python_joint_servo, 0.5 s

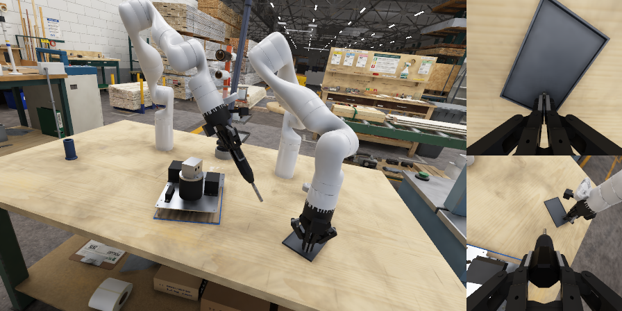R joints 17 43 -41 78 3 42 85, 474 178 235, 0 56 -83, 76 54 36, 34. L joints 19 56 54 98 -54 56 -127, 541 438 28, 0 0 -100, -6 100 0, 2. Camera 1110 328 501, -89 -22 -39, -28 95 10
right.servo_j([0.292, 0.744, -0.712, 1.365, 0.046, 0.728, 1.492])
right.gripper.move(0.034)
left.servo_j([0.329, 0.980, 0.949, 1.707, -0.942, 0.985, -2.210])
left.gripper.move(0.002)

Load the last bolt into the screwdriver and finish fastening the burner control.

right.servo_j([0.288, 0.743, -0.716, 1.367, 0.044, 0.726, 1.494])
right.gripper.move(0.024)
left.servo_j([0.298, 0.908, 0.908, 1.704, -0.878, 1.007, -2.011])
left.gripper.move(0.000)
